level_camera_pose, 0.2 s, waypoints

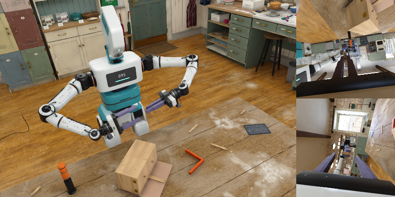R -131 792 1063, 88 -17 44, 15 99 7, 83. L -69 792 1092, -88 22 -43, 44 -1 -90, 13. Base. Camera 1854, -4 55 84, 100 8 0
R467698516588483544515599507083 L483698523412522457544499410013 B500500500

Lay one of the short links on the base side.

L479696521412518456545500411000
